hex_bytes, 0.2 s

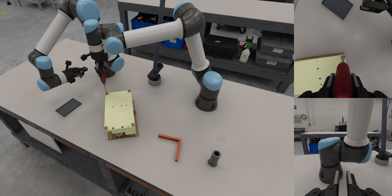R -451 713 1035, 60 17 78, 79 -1 -61, 14. L -288 637 898, -2 100 0, 0 0 100, 33. Camera 911, -2 69 72, 100 2 0

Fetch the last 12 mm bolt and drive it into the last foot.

800800800800800800D6C7FE801822800800800B8A
